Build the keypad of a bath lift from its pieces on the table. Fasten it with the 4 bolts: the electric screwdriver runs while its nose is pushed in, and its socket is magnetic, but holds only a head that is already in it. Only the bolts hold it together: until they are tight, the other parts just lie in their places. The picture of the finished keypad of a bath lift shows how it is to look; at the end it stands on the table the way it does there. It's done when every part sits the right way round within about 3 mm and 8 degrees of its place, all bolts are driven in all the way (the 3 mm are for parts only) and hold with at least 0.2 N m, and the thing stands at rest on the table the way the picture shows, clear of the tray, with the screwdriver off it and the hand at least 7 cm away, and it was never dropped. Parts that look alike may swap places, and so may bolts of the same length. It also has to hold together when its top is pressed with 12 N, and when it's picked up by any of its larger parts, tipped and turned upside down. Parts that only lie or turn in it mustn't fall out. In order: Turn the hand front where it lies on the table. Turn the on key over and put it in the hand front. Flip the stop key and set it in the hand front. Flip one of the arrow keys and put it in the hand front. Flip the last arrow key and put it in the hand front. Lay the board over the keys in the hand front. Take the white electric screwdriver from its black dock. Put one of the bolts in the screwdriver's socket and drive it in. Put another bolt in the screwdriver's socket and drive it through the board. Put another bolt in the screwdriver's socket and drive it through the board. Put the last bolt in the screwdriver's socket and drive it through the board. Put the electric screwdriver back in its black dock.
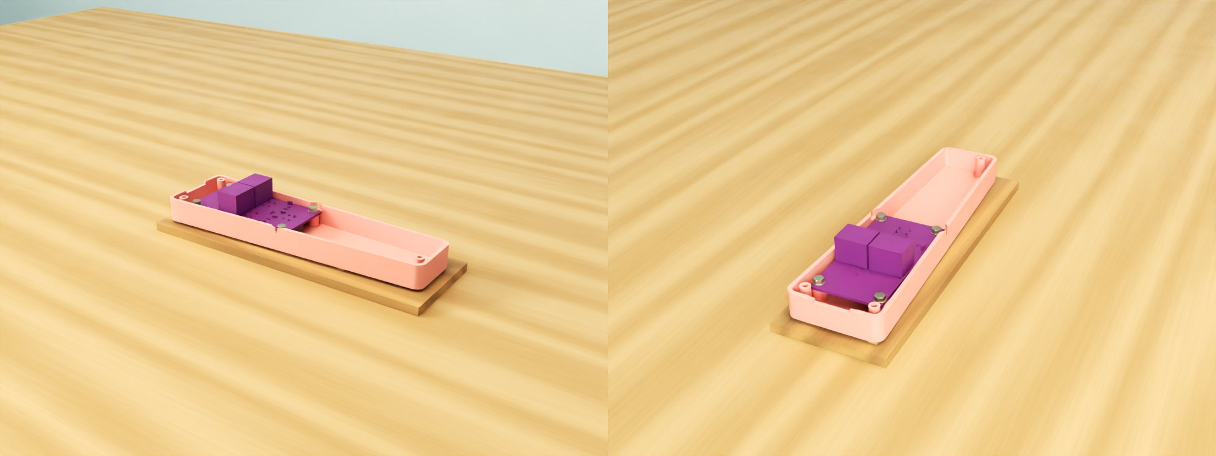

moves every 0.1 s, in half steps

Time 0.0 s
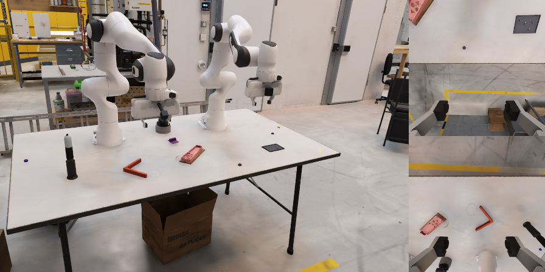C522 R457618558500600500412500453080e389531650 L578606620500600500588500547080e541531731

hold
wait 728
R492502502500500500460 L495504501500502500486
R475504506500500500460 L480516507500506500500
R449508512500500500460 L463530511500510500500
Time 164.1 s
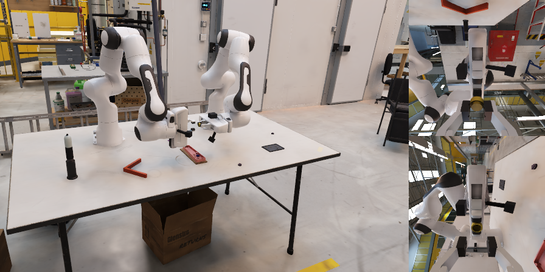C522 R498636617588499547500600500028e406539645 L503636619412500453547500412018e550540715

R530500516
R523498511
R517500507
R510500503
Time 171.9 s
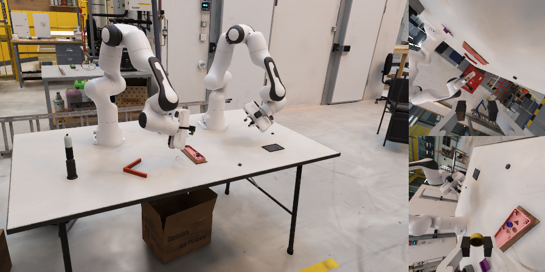C522 R495647620575540552490586449018e405536651 L575655689422543455562561451030e559532743

R507538523447472520500 L577524578527496465500
R506542525448470521500 L579526579528498461500
R506542525450468522500 L579524574530498457500
R505542524454464524500 L580524573531498455500
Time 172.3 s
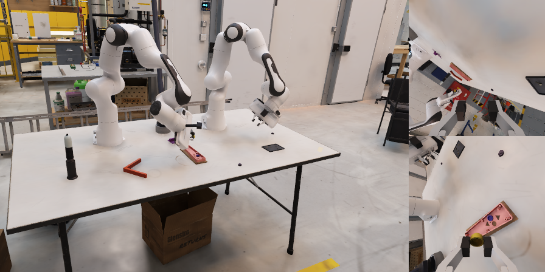C522 R496656624557568547494560420018e408536656 L591660705438569464578552464030e554529748

R506540525456462523500 L582526574530498453500
R505540524458460524500 L583526576528498452500
R503538523461458523500 L583526576528498452500
R502538520462458524500 L583524576528498452500
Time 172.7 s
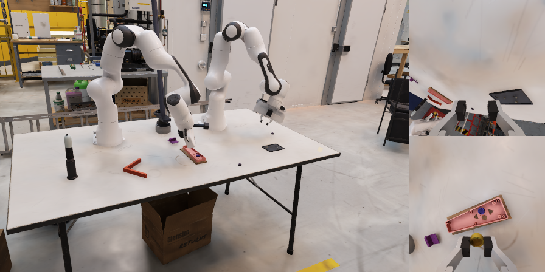C522 R497663628535586538509537407018e413538660 L605665719461589477591533474030e552528751

R503540518464458525500e538518530 L580526573529498454500
R504544521467460525500 L574528567524498459500
R503548518472464523500 L563530558519498467500
R503548515479468520500 L552532549514498476500
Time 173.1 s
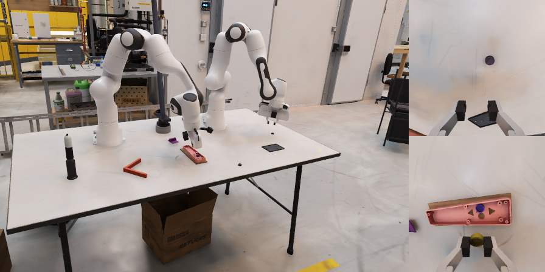C522 R497672632508598520535516408018e421542665 L622671735491599494598507480030e557530750

R503540511484474516500 L539530537510500483500
R499532509488482512500 L524524526507500488500
R500520504493490508500 L515514514
R501510503
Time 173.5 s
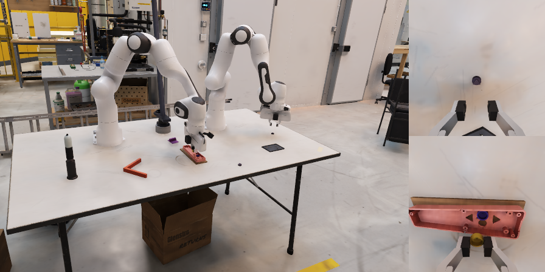C522 R497679633497599512546512412018e426546668 L628676741499600499598500480030e564533748

hold
L500500500
hold
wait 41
R501510498501500498500
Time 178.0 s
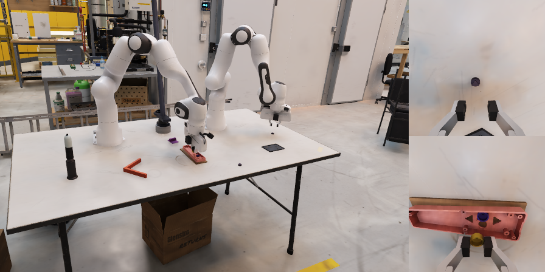C522 R497680633496599512547512413018e427547668 L628676741500600500598500480030e564533748

R505522496
R506526494503502499500
R506522494
R502516497501500498500
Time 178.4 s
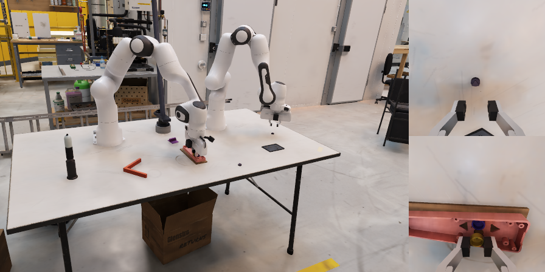C522 R498685632497599513547513412018e430550667 L628676741500600500598500480030e564533748

R500514500
R500508500
R500506500
hold
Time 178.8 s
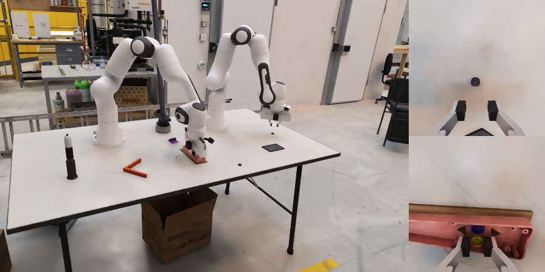C522 R498686632497599513547513413018e431551666 L628676741500600500598500480030e564533748

hold
R501502498
R503502495
R503502495498500499500
R502502497497500498500
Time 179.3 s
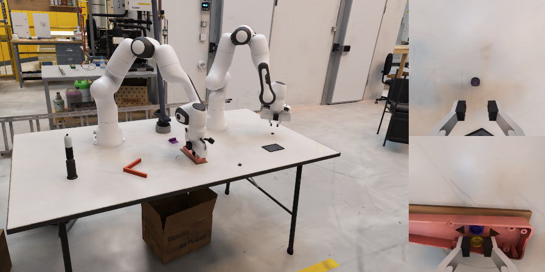C522 R499686632497599512547512413018e431551666 L628676741500600500598500480030e564533748

R500502500491500495500
R500502500486500492500
R500502500488500493500
hold
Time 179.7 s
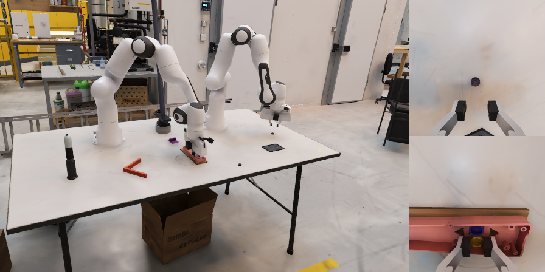C522 R499687631502600505547504412018e431551668 L628676741500600500598500480030e564533748

hold
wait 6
R499500502500500500515
R499500502500500500506
hold
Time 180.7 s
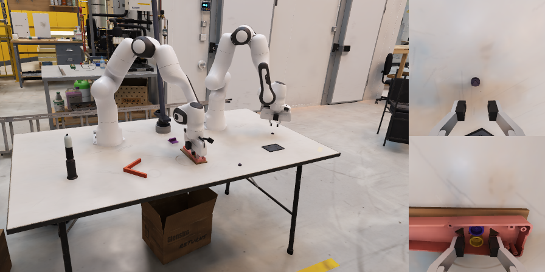C522 R499687632502600505547504412033e431551668 L628676741500600500598500480030e564533748

hold
hold
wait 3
R500498500
R501488498
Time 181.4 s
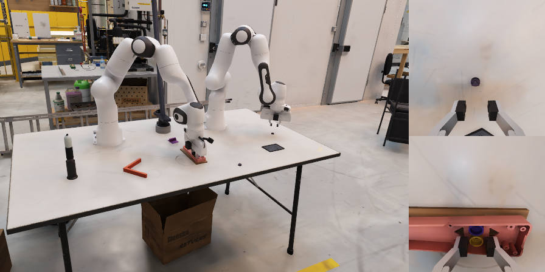C522 R499687632502600505547504412024e431551668 L628676741500600500598500480030e564533748

R503476499497500501500
R507466504495500501500
R508462507494500503500e485482526
R508464507495500501500
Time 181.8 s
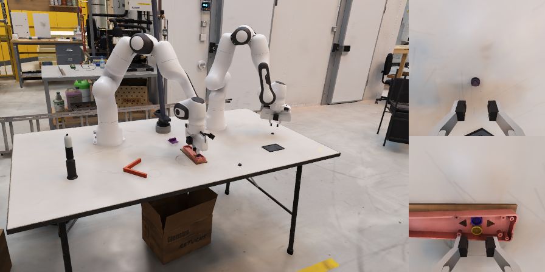C522 R500679632501600502547501412024e428548671 L628676741500600500598500480030e564533748

R506474506495500501500
R502488504
R502496501
hold
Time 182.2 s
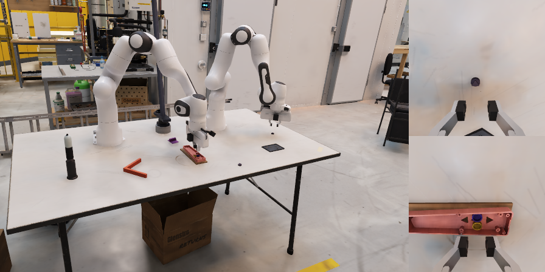C522 R500677633500600500547500412024e426546673 L628676741500600500598500480030e564533748

hold
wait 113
L500504500500500500497
L500520500
L498538499
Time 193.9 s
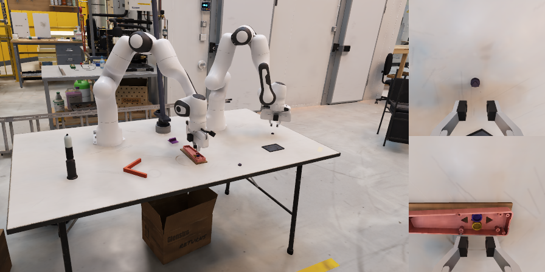C522 R500677633500600500547500412024e426546673 L628677741500600500598500480027e565534747

L497548498
L499546497
L500538500
L499526502
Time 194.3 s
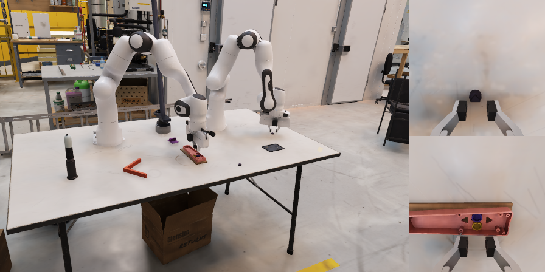C522 R500677633500600500547500412024e426546673 L628687741500600500598500480027e574539745

L499516502
L499512502
hold
hold
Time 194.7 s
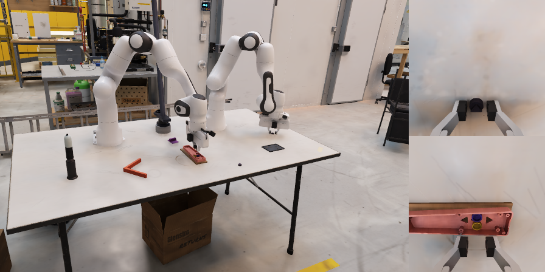C522 R500677633500600500547500412024e426546673 L628690741500600500598500480027e577541745

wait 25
L500498500
L500496500
hold
hold
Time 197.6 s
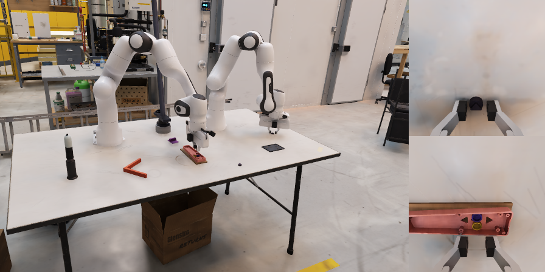C522 R500677633500600500547500412024e426546673 L628689741500600500598500480027e576541745

L498500499500500500473
hold
L501500498
hold
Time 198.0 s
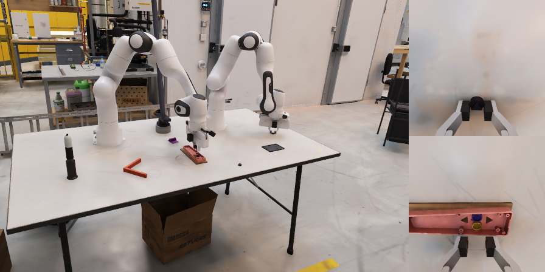C522 R500677633500600500547500412024e426546673 L628689741500600500598500480018e576541745

hold
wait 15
R498488499502500497504 L498490499
R498470496505500491500 L498470499
R497454489512500479500 L492446490498500503500
